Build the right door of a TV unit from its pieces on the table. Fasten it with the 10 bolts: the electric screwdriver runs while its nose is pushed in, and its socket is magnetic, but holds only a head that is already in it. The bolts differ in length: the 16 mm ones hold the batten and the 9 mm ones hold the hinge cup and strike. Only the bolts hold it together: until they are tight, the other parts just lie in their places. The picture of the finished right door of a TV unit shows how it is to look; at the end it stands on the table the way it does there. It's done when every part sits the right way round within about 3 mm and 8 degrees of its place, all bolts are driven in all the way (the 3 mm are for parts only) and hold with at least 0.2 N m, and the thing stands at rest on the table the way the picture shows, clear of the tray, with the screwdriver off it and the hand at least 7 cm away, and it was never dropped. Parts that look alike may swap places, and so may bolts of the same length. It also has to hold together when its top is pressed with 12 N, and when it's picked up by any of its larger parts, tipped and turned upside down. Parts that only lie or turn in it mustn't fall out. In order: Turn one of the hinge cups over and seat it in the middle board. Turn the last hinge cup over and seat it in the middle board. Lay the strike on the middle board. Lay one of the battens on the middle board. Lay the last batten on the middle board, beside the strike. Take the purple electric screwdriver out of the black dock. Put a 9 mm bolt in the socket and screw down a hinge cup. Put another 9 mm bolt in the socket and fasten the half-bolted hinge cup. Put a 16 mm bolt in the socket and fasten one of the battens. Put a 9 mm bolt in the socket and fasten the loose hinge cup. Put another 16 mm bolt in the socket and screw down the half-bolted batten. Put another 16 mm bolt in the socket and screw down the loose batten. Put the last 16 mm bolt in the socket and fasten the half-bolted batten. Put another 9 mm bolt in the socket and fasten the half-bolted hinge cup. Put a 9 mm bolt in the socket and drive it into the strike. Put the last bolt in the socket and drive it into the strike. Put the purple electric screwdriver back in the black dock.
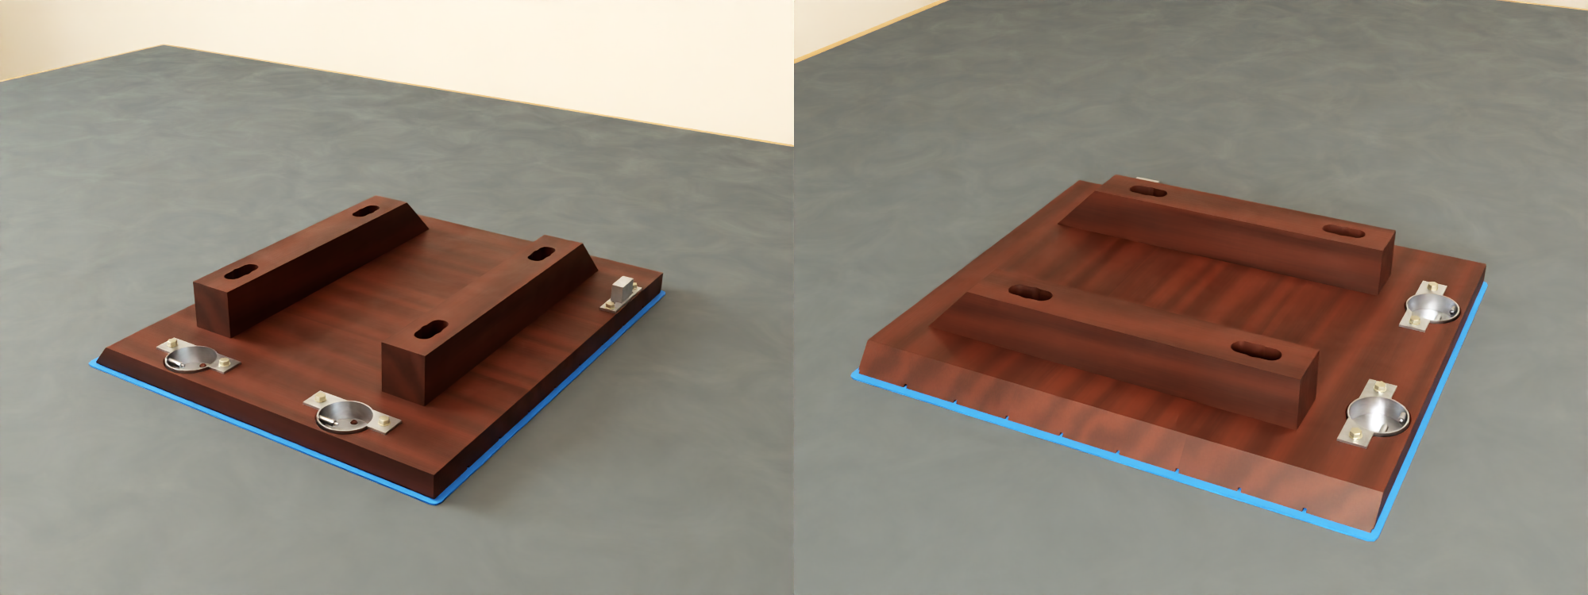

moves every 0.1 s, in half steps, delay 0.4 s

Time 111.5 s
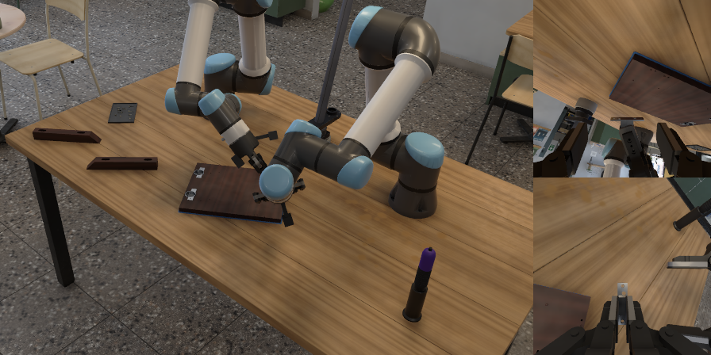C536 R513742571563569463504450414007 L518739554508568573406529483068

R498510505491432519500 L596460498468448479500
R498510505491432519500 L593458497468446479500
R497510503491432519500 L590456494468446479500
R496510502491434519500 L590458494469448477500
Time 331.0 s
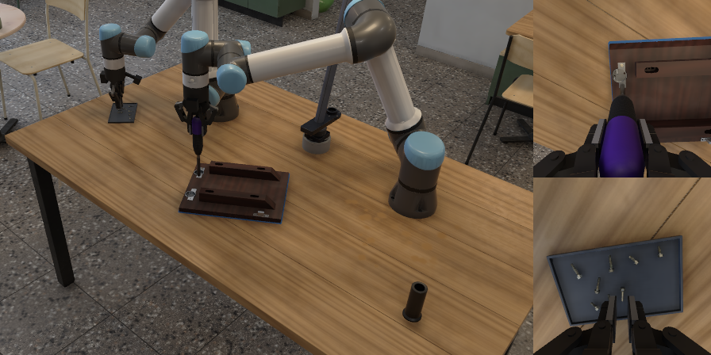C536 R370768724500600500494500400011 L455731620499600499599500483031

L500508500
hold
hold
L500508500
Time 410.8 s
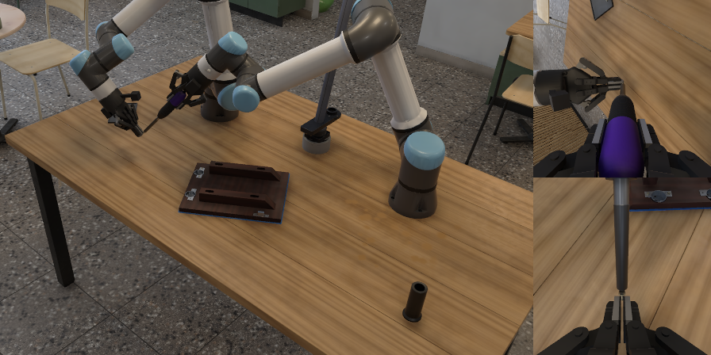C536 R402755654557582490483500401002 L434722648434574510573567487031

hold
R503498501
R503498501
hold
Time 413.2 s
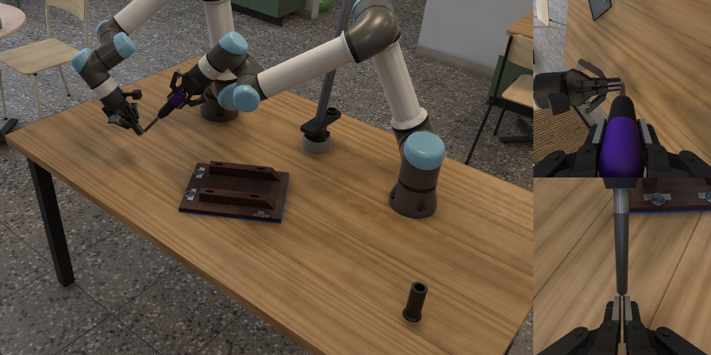C536 R403754654556582490483500401002 L435722648434574510572567481031

L498498501476528505500
L501498502484518503500
L501498502503498501500
L500500500517482499500
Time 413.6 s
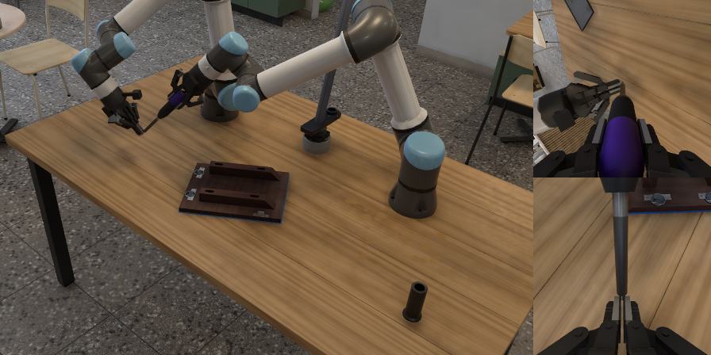C536 R403753654556582490483500401002 L435722649433574510563563455031

L498500501519482498500
L498500501513488499500
L498500501506494499500
hold
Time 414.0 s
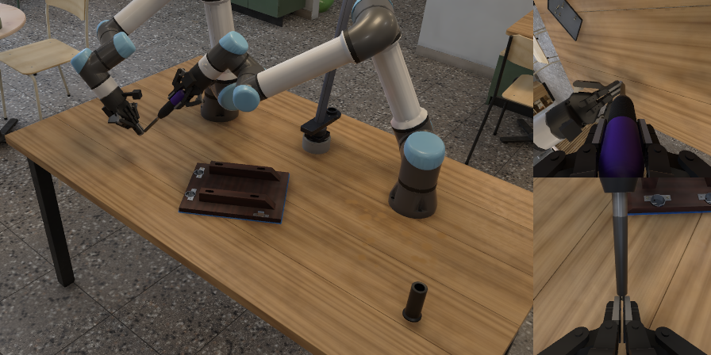C536 R403753654556582490483500401002 L435722649433574510557559442031

L500500500
hold
R500498500
hold
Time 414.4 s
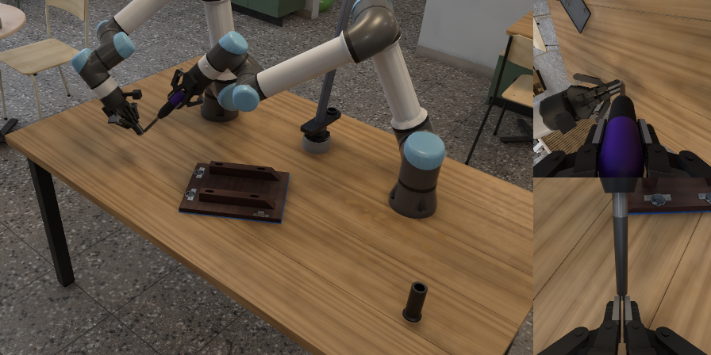C536 R403753654556582490483500401002 L434722649433574509563563454031

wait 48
R502500499500500500514
R502500499500500500507
R500500500
hold
L500496500
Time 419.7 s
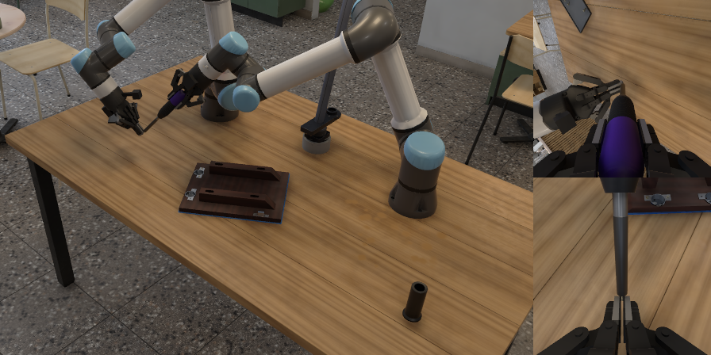C536 R403753654556582490483500401002 L434722649433574510563563454031

hold
hold
R496504502
R493508503
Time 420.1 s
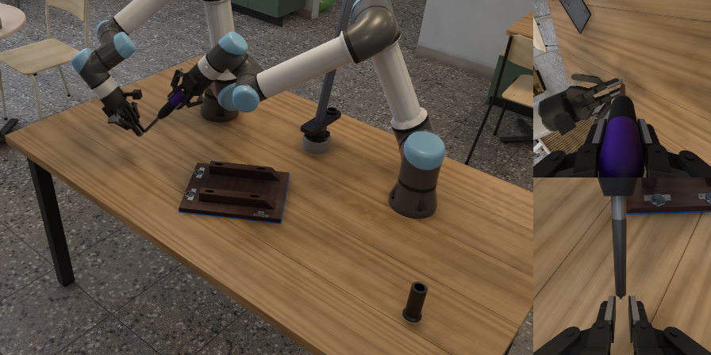C536 R403753654556582490483500401013 L434723649434574510563563454031

R486504508502504499500 L504496498
R479500516504510500500 L507492497
R476496529507524501500 L513484490501498497500
R475498542512538503500 L519480478500496491500
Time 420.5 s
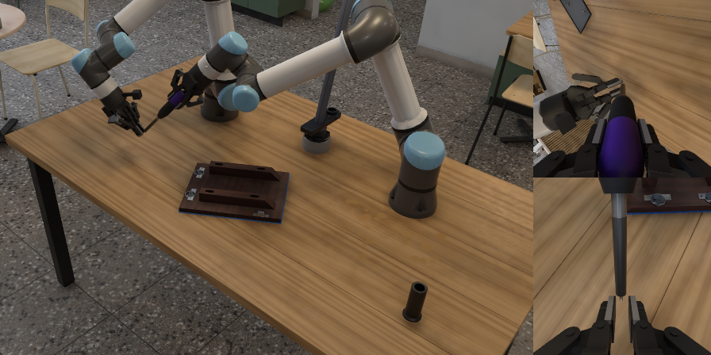C536 R403754654556582490483500401013 L434722649434574510563563454031

R478504557517550503500 L526480455501492482500
R478512567520558504500 L529486434501488473500
R479514574521562503500 L528494417501484464500
R480514577521564503500 L529496405501480458500
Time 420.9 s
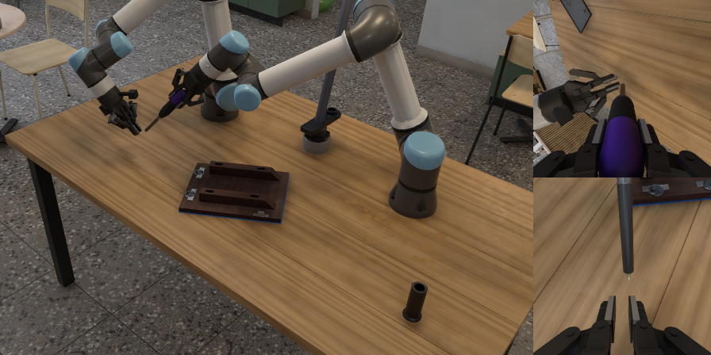C536 R399754657555582487474503403013 L436721648434574510564562455031

R480516575522564505500 L532492402502478455500
R476516573524562504500 L533488404502480455500
R477518574523562503500 L535490403500480456500
R478516576522562505500 L532496411499482459500
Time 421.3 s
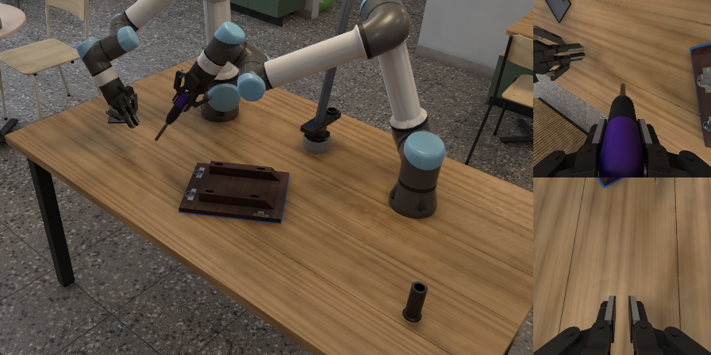C536 R394756671546586477437514424013 L441718635449586505578549461031

R479514578522564505500 L526506427500484467500
R479514578524564504500 L519522445502488475500
R480514575524562504500 L510532469500494485500
R480512571524562504500 L503538488
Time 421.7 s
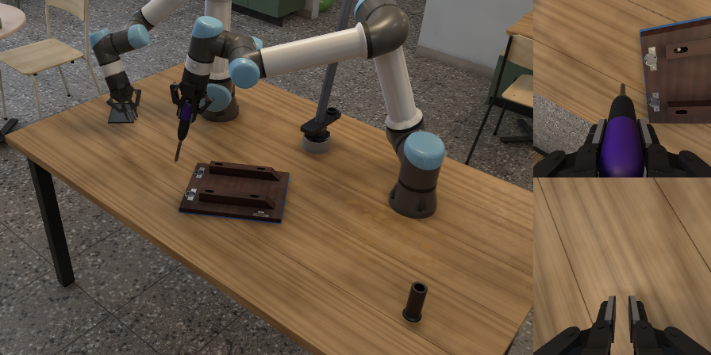C536 R389759688532590472409521464013 L448717614479598500594521474031

R479510574524564504500 L499530498
R478512576523564503500 L500520500
R479512578521562503500
R480512577522562505500 L500500500
